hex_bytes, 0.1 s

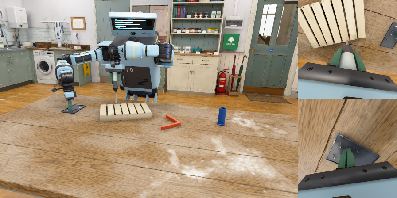R -518 476 1241, 0 100 0, -48 0 87, 2. L -215 299 1273, -2 100 1, -97 -2 23, 35. Base. Camera 491, 1 31 95, 100 -2 0

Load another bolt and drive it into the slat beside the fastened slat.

8057FE7DA800800800FFC800800800800800800C4F800800800
